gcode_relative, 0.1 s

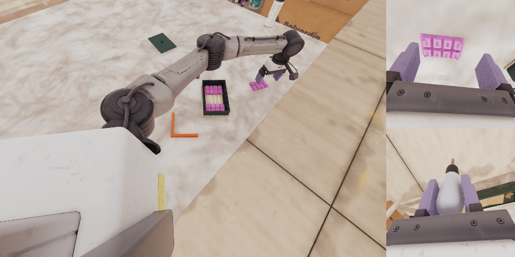R 502 -302 1104, 10 -20 -98, -88 -47 1, 34. L 613 527 853, 0 -2 -100, -99 -10 0, 91. Base. Camera 167 60 1348, 5 42 -91, 99 -12 0

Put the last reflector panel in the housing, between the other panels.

T1 G91 G1 X0.0 Y0.0 Z0.0 A0.0 B0.0 C0.0 S13.5
T2 G91 G1 X3.6 Y8.3 Z-1.5 A0.0 B-0.2 C0.8 S91.4
